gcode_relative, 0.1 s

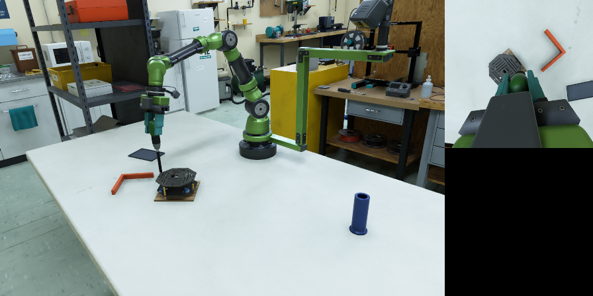R 483 -26 231, 25 8 -97, 29 -96 0, 36. Camera 946 965 590, -56 -73 -38, -77 63 -6

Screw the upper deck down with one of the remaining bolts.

G91 G1 X0.0 Y0.0 Z0.0 A0.0 B0.0 C0.0 S0.5
